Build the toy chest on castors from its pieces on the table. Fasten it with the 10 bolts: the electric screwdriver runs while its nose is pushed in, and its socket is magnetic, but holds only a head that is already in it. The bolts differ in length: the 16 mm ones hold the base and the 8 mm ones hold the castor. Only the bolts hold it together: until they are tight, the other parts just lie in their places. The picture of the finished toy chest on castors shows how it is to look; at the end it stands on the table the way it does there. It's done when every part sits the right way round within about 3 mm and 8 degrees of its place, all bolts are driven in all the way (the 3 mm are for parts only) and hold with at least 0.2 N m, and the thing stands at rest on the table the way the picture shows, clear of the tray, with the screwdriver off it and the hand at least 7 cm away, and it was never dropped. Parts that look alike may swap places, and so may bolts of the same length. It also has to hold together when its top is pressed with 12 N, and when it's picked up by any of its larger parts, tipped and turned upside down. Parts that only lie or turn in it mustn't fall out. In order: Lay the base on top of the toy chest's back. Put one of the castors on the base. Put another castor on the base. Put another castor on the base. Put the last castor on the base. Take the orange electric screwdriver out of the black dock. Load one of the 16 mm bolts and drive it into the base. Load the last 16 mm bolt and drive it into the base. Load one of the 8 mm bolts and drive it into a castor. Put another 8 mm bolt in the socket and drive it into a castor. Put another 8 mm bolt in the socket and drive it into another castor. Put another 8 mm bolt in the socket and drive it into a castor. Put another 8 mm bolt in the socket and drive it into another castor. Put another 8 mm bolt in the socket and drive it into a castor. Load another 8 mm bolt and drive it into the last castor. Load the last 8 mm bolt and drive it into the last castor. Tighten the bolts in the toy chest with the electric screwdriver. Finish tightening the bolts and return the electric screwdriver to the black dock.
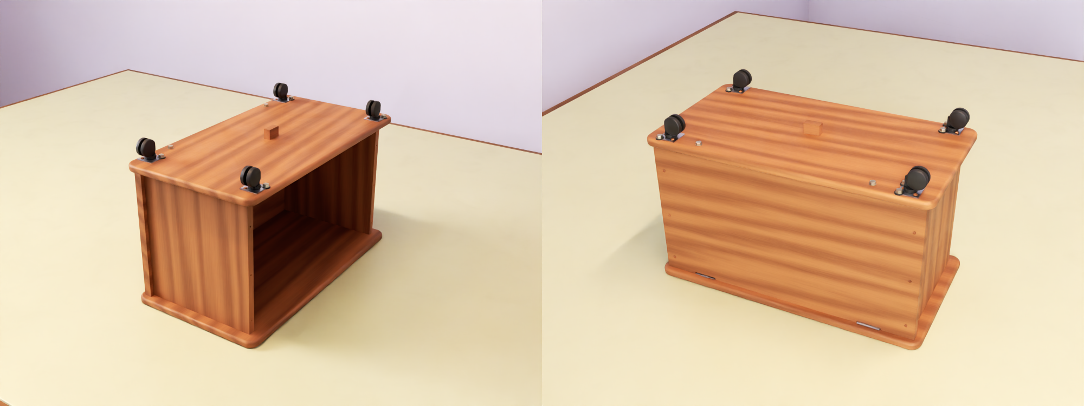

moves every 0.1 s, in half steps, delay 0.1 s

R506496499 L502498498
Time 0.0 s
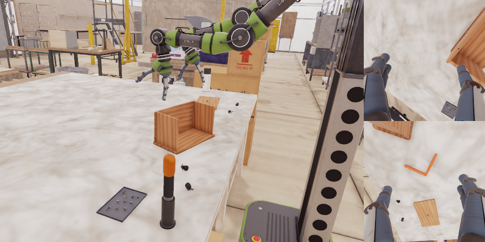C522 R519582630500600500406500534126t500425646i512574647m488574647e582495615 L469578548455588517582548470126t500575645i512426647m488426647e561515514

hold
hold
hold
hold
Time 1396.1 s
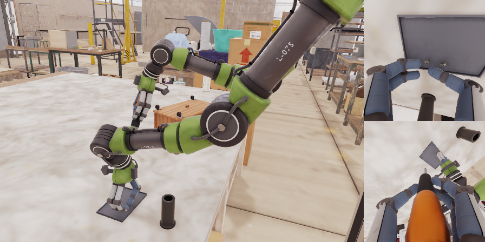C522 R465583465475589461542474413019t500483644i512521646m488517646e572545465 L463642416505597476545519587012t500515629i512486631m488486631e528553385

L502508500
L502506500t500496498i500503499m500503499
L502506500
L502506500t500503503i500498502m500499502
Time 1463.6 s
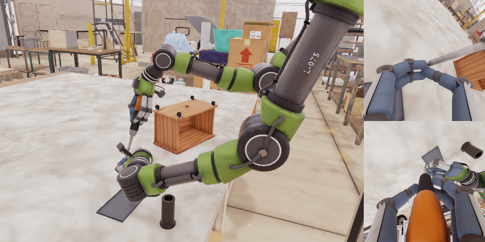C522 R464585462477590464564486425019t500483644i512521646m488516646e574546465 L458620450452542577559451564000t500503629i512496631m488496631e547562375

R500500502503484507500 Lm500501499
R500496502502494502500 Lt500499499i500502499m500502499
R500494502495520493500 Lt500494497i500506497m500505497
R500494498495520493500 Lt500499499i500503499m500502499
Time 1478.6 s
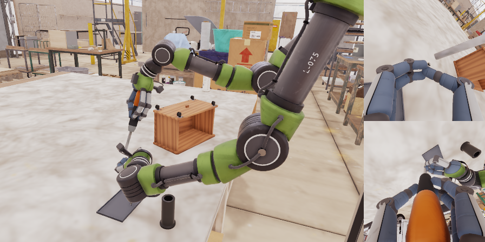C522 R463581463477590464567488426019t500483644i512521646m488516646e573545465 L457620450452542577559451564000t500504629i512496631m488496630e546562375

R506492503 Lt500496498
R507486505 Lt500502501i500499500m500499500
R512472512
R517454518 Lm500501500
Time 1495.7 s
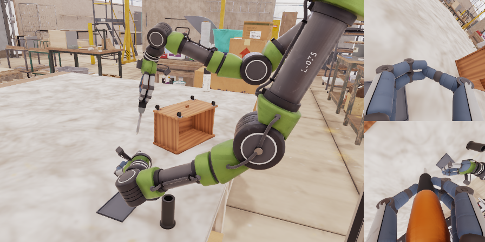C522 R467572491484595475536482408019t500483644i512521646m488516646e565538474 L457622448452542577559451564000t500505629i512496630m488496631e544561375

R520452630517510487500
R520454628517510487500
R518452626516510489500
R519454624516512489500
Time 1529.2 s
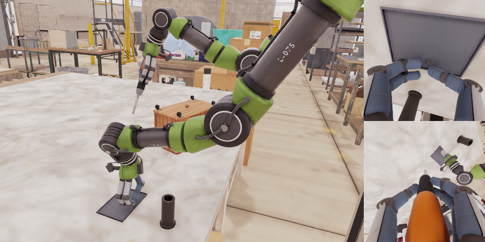C522 R466557494477590462542474413019t500482645i512519646m488518646e564535479 L467642423506597477537519591010t500514629i512487630m488487630e531554386

L502508498
L502506500t500497499
L502508500t500503503i500498502m500498502
Li500498502m500498502
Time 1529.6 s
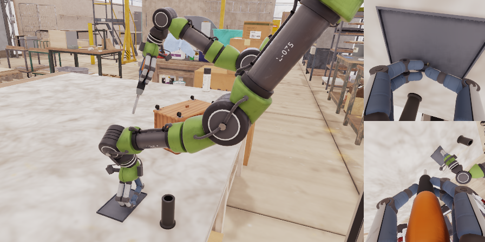C522 R466557494477590462542474413019t500482645i512519646m488518646e564535479 L466644423506597477537519591002t500510627i512490629m488490628e530554387

hold
L502498498
hold
Lt500503502
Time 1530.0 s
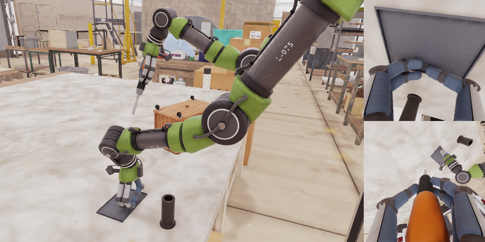C522 R466557494477590462542474413019t500482645i512519646m488518646e564535479 L466644423506597477538519591006t500512628i512488630m488488630e530554387

L504498501
Lt500503502
hold
Lt500503502
Lt500500501i500502500m500502500
Lt500499500m500501500
Lt500498499i500502499m500502499
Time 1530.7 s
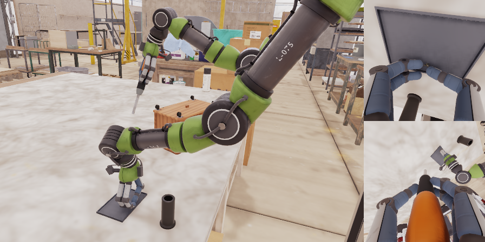C522 R466557494477590462542474413019t500482645i512519646m488518646e564535479 L466644423506597477537519591005t500512629i512489630m488489630e530554387

L502500498t500497499i500502499m500502499
hold
hold
Lt500499500i500501500m500501500
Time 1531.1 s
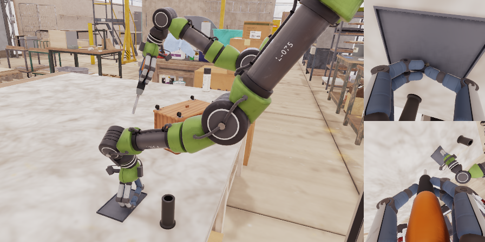C522 R466557494477590462542474413019t500482645i512519646m488518646e564535479 L466645423506597477538519591001t500509628i512491630m488491630e530554387

L502498500i500501500m500501500
Lt500499500i500501500m500501500
L502500500i500501500m500501500
Lt500499500i500501500m500501500
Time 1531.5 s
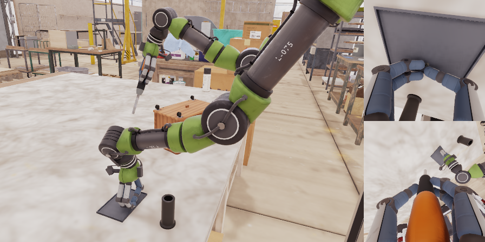C522 R466557494477590462542474413019t500482645i512519646m488518646e564535479 L466645423506597477538519591000t500508628i512492630m488492629e530554387

Li500501500m500501500
Lt500499500i500501500m500501500
Li500501500m500501500
Li500501500
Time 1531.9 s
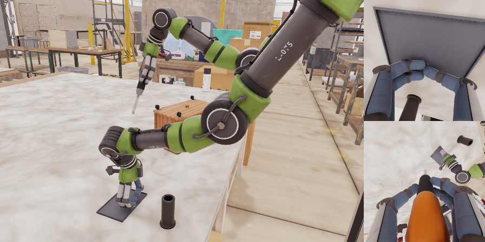C522 R466557494477590462542474413019t500482645i512519646m488518646e564535479 L466645423506597477538519591000t500507628i512493630m488493629e529553387

Lt500499500i500501500m500501500
Li500501500
Lm500501500
L502498502502500500500i500501500
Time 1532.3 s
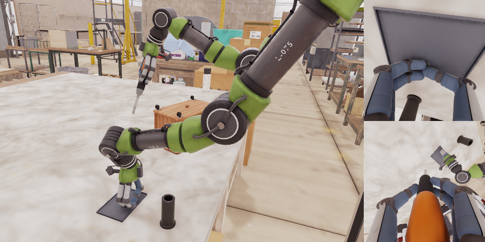C522 R466557494477590462542474413019t500482645i512519646m488518646e564535479 L466645423506597477538519591000t500506628i512494630m488494629e529553387

L501500506504500501500t500499500m500501500
L500500508508500502500
L500502508511500504500i500501500
L500500508515500505500m500501500
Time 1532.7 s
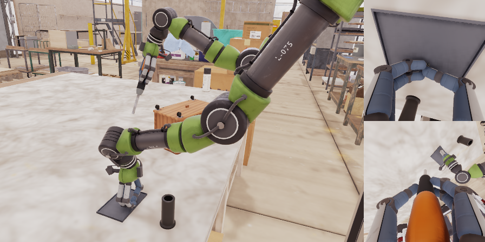C522 R466557494477590462542474413019t500482645i512519646m488518646e564535479 L466645424506598479537517591000t500505628i512494629m488494629e529553387

L500500508519500506500
L501500506525500507500
L499500506531500510500
L499500504525500509500i500501500m500501500
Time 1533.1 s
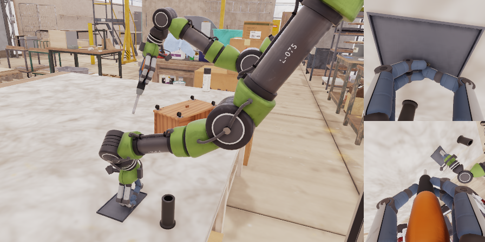C522 R466557494477590462542474413019t500482645i512519646m488518646e564535479 L466645425502600491537507593000t500505627i512495630m488494630e532555385

hold
hold
L502498500t500499500
hold
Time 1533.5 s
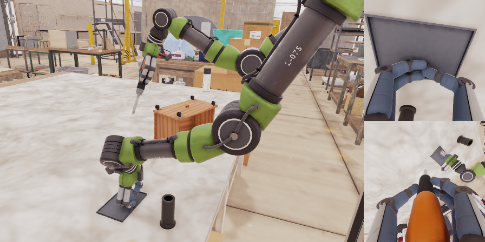C522 R466557494477590462542474413019t500482645i512519646m488518646e564535479 L465645426499600500537500593000t500505627i512495630m488495630e534557382

hold
hold
Lt500501501i500500499
L502494498t500502501i500499500m500499500
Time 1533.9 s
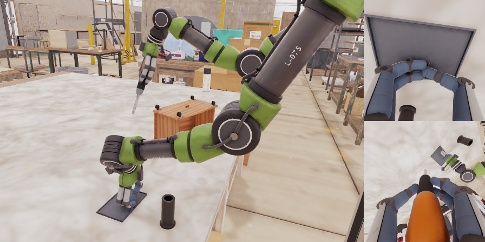C522 R466557494477590462542474413019t500482645i512519646m488518646e564535479 L465645426499600500537500593000t500505628i512495630m488495630e535557382

L502490500t500511502i500490501m500490501
L504486501t500507502i500495501m500495501
L504476501t500509501i500491501m500491501
L502466500t500509500i500491500m500491500
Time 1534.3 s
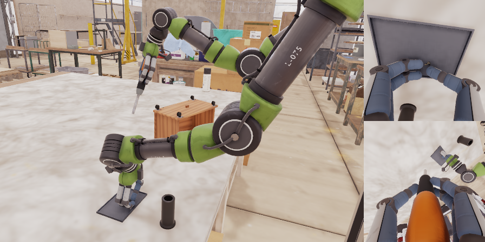C522 R466557494477590462542474413019t500482645i512519646m488518646e564535479 L465644426499600500537500593006t500512630i512489631m488489631e535557382

L502454498
L503448496
L503456496
L503472496
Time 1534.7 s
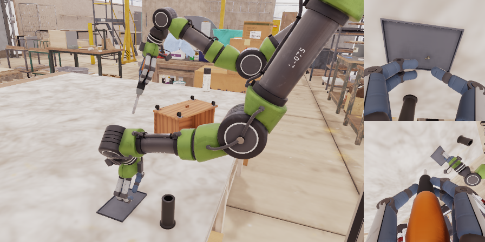C522 R466557494477590462542474413019t500482645i512519646m488518646e564535479 L465637426499600500537500593023t500521630i512481631m488480631e538558381

hold
hold
hold
hold
hold
Ri500482493
hold
hold
Ri500483493
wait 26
L502502502
L498520508500506500500
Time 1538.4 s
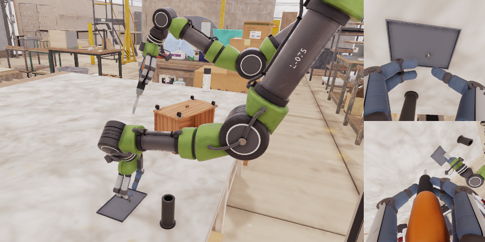C522 R466557494477590462542474413019t500482645i512519646m488518646e564535479 L465635425499600500537500593023t500521630i512480631m488480631e539559380

L496536511500510500500
L496532509
hold
L502504500
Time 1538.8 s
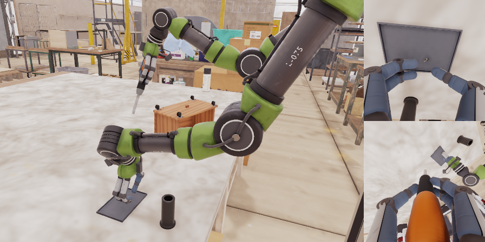C522 R466557494477590462542474413019t500482645i512519646m488518646e564535479 L464639427500600500541500591023t500521630i512480631m488480631e535557382

hold
hold
hold
hold
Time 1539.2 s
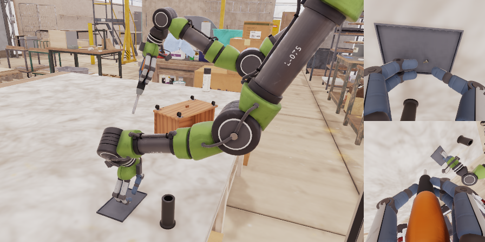C522 R466557494477590462542474413019t500482645i512519646m488518646e564535479 L464640427500600500541500591023t500521630i512480631m488480631e535557382

hold
hold
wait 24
Lt500498500i500502500m500502500
L504500501t500495500i500505500m500505500
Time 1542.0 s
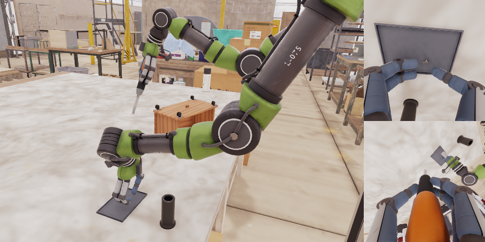C522 R466557494477590462542474413019t500482645i512519646m488518646e564535479 L464640427500600500541500591023t500521630i512480631m488480631e535557382

L506506501500496500500t500495500
L508510502500494500500t500495500i500505500m500505500
L508512500500494498500t500498499i500502499m500502499
L508510500502494498500t500496498i500503499m500503499
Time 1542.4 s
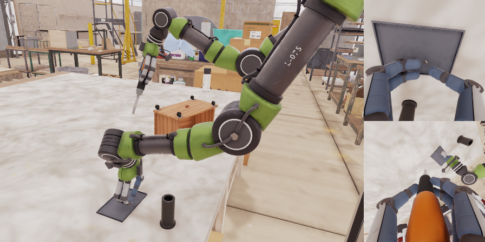C522 R466557494477590462542474413019t500482645i512519646m488518646e564535479 L465641427500600500539500592012t500515629i512486631m488485631e535557382

L506510499t500495497i500504498m500504498
L504510501
L504510501t500502502i500499501m500500501
L504508501
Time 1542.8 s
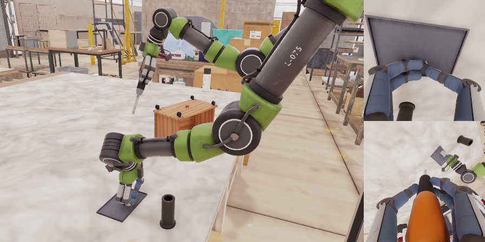C522 R466557494477590462542474413019t500482645i512519646m488518646e564535479 L465644427501600501537499593004t500511627i512489629m488489629e535557382

L504506499
L502506498
hold
L502498500
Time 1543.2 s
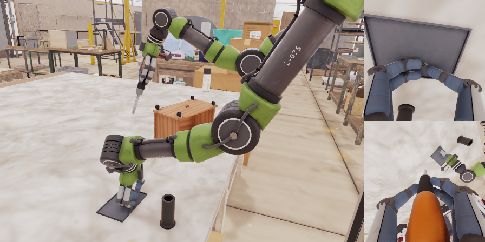C522 R466557494477590462542474413019t500482645i512519646m488518646e564535479 L466645427501600501537499593009t500514629i512487630m488488630e534557382

hold
hold
hold
hold
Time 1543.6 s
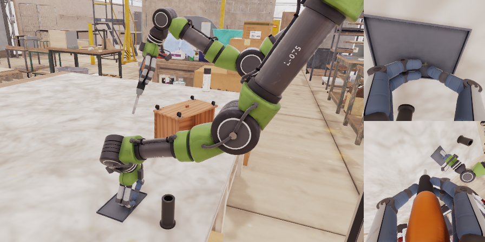C522 R466557494477590462542474413019t500482645i512519646m488518646e564535479 L465645427501600501537499593009t500514629i512487630m488488630e534557382

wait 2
L502498498
L500498498
L499498496
Lt500498499i500502499m500502499
L500500498t500496498i500503499m500503499
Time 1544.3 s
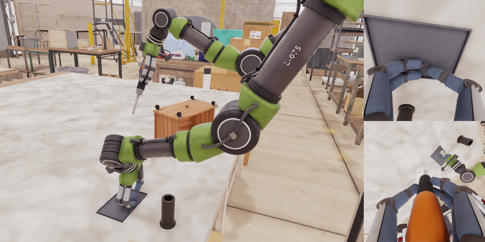C522 R466557494477590462542474413019t500482645i512519646m488518646e564535479 L465645427501600501537499593009t500514629i512487630m488488630e534557382

Lt500495497i500504498m500504498
L502500500t500497498i500502499m500502499
Lt500497499i500502499m500502499
L504500501i500502500m500502500
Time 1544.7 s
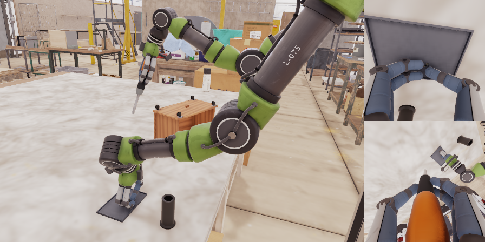C522 R466557494477590462542474413019t500482645i512519646m488518646e564535479 L465645427501600501537499593002t500510627i512490629m488491629e534556382

Lt500498500
L502500500t500500501
L502500498t500499500i500502500m500502500
L502502498t500498500
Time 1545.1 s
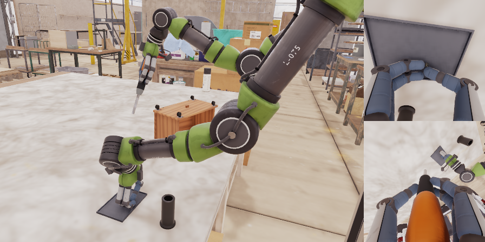C522 R466557494477590462542474413019t500482645i512519646m488518646e564535479 L465645427501600501537499593000t500508627i512492629m488493629e534556382

Li500502500m500502500
Lt500498500i500502500m500502500
hold
L504500501t500498500i500502500m500502500
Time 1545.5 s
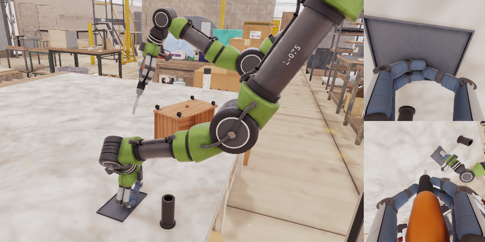C522 R466557494477590462542474413019t500482645i512519646m488518646e564535479 L465646427500600501537499593000t500506626i512494629m488495629e533556382

hold
hold
Li500502500m500502500
L504498499t500498500
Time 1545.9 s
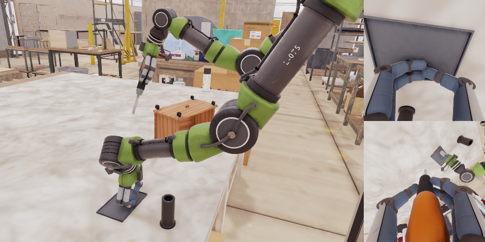C522 R466557494477590462542474413019t500482645i512519646m488518646e564535479 L465646427500600501537499593000t500505627i512495629m488495629e533556382

hold
Lm500502499
Lt500498499i500502499m500503499
Li500503499
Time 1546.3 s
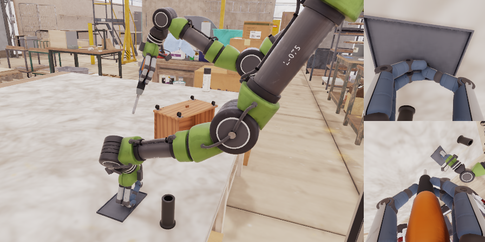C522 R466557494477590462542474413019t500482645i512519646m488518646e564535479 L465645427500600501537499593000t500504627i512495629m488496629e534556382

hold
L502500500
Li500501499
L502492500t500499501i500501500m500501500
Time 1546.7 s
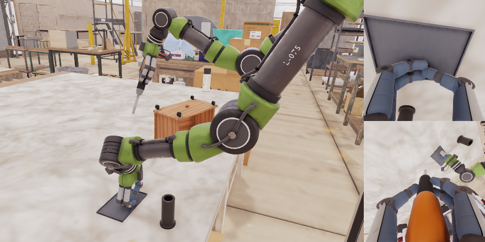C522 R466557494477590462542474413019t500482645i512519646m488518646e564535479 L465645427501600501537499593000t500504627i512497629m488496629e534556382

L502484500
L502478500
L502474498m500502499
L502472498t500498499m500503499
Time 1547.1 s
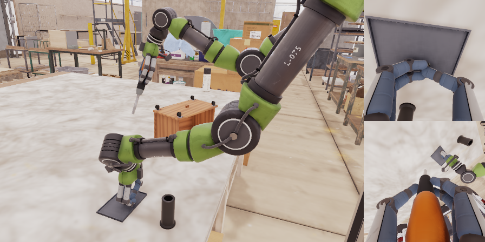C522 R466557494477590462542474413019t500482645i512519646m488518646e564535479 L465643427501600501537499593000t500504628i512496630m488496630e534557382

L502472498
L502478498
hold
Li500502499
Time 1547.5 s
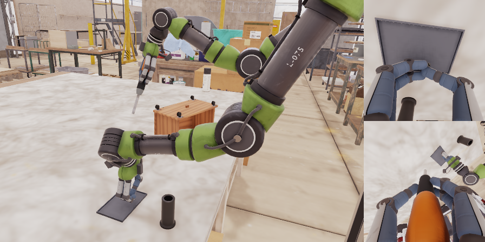C522 R466557494477590462542474413019t500482645i512519646m488518646e564535479 L465639426500600501537499593000t500504628i512496630m488496630e536558381

hold
hold
hold
hold
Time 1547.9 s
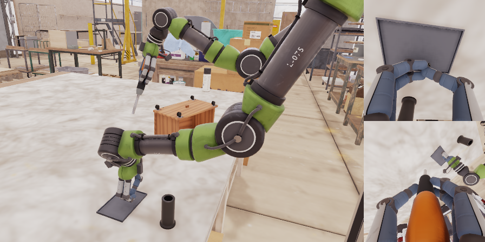C522 R466557494477590462542474413019t500482645i512519646m488518646e564535479 L465639426501600501537499593000t500504628i512497630m488496630e536558381

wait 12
L502494500
L502488500
L498476512507500505500
L493464527518502512500
L486456552534502523500
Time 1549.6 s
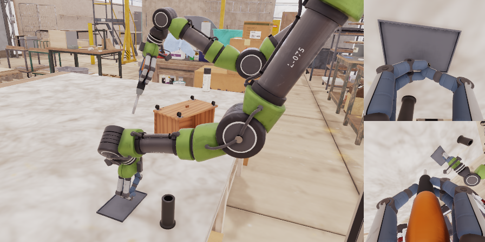C522 R466557494477590462542474413019t500482645i512519646m488518646e564535479 L465637427499600503537498593000t500504628i512497630m488496630e537558381

L480452573550504534500
L478452592561504542500
L474450603567504546500
L473448607568504548500
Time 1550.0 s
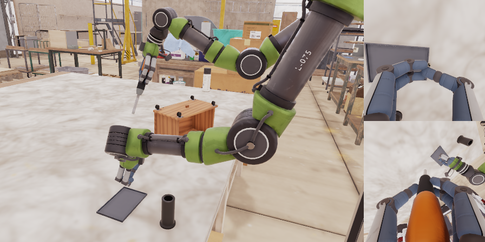C522 R466557494477590462542474413019t500482645i512519646m488518646e564535479 L461629441481593531541479588000t500504628i512497630m488496630e542560379

L473446607568504548500
L474446605568504548500
L472448603568504548500
L477452585557502540500
